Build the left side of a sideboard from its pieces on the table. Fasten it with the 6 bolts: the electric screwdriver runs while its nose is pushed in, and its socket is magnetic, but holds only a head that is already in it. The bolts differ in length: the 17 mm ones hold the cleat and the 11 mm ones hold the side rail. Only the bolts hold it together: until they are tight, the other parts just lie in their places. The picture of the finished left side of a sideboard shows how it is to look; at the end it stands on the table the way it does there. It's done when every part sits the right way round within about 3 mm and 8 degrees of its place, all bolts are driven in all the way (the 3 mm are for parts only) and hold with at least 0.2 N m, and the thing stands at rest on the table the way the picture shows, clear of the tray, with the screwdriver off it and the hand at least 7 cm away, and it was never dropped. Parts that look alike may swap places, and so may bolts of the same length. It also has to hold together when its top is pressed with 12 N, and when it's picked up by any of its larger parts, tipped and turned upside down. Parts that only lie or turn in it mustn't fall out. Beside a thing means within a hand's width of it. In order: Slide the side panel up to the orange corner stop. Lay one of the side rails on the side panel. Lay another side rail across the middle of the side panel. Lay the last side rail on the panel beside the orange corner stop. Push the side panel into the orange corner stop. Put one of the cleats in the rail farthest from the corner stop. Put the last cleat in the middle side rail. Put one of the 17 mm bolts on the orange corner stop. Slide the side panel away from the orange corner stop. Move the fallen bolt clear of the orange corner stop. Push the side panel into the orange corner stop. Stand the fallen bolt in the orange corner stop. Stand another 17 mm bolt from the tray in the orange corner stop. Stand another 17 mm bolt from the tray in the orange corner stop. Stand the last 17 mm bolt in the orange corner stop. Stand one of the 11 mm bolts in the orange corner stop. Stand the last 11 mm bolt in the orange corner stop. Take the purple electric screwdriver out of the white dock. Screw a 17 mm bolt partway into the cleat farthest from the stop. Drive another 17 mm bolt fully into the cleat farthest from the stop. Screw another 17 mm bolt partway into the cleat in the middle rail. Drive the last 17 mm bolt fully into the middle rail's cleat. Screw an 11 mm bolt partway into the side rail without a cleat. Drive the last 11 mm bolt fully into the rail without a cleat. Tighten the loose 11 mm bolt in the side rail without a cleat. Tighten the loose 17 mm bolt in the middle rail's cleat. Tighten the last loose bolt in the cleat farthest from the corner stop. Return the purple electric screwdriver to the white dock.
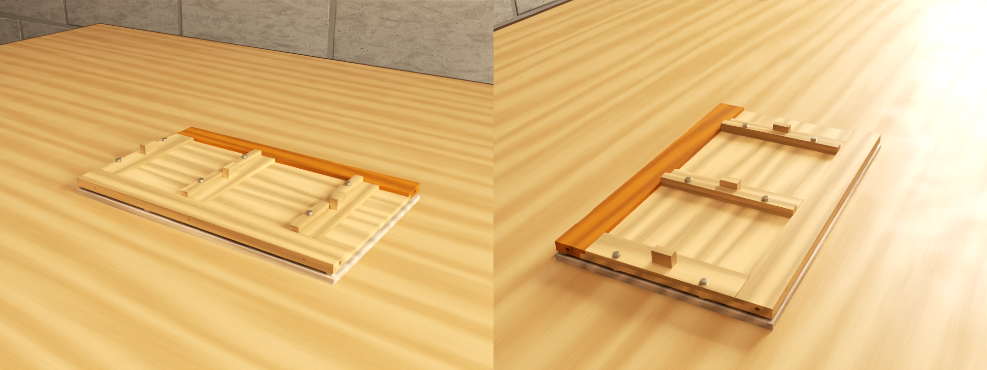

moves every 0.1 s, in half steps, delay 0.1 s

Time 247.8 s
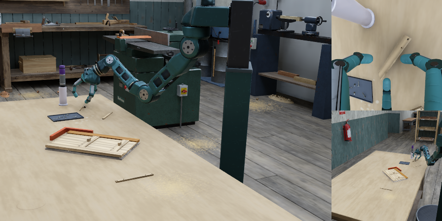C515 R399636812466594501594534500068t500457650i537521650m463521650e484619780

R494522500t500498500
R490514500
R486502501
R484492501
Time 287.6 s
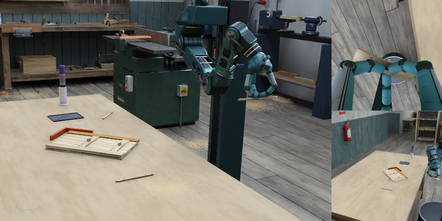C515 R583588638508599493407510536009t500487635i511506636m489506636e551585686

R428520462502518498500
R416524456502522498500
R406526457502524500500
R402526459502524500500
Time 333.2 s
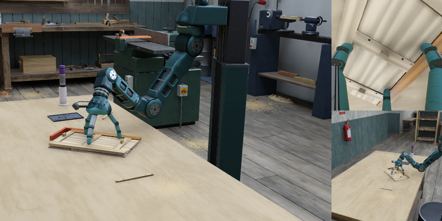C515 R436640677498600493527508596148t500416653i573542652m427542652e485623731

hold
hold
hold
Rm500500501
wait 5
R500500500
R498496496
R498484494
R498466492
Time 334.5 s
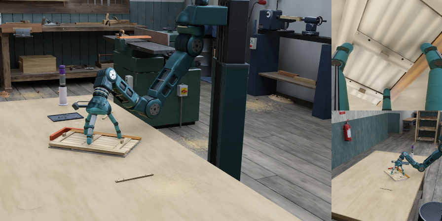C515 R436640677498600493527507596148t500416653i573542653m427542653e485623730

R500460494
R500462498
R500474500
R500486500
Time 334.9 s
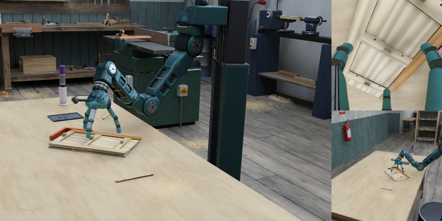C515 R436633676498600493527508596148t500416653i573542653m427542653e482619728

hold
R500500500
hold
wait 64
R496498504
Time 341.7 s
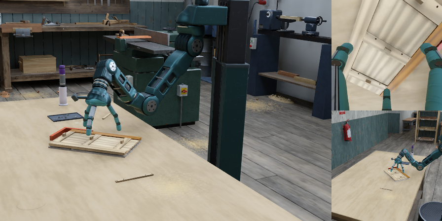C515 R436631676498600493527508596148t500416653i573542653m427542653e481619727

R489496511
R473494521504502498500
R458490532506504498500
R448486543508504498500
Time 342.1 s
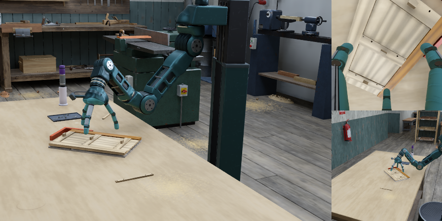C515 R432630679498600494528506596148t500416653i573542653m427542653e479618728

R444486549508504498500
R452486542
R467490530504502500500
R483494517
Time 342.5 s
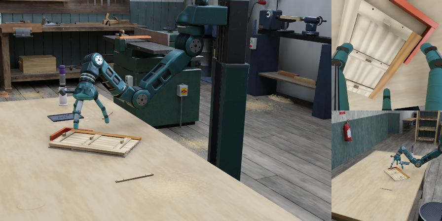C515 R422628688500600498530501595148t500416653i573542653m427542653e472612731

R494498508
hold
R500500500
hold
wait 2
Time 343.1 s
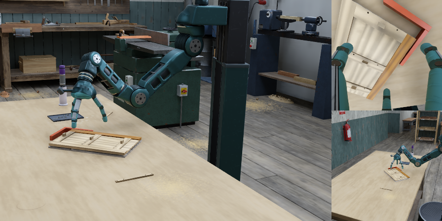C515 R420627690500600500531500595148t500416653i573542653m427542653e470611731

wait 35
R502500496 B500500507
R511500483500496500500 B500500522
R526500461500490500500 B500500541
R539500442500486500500 B500500556
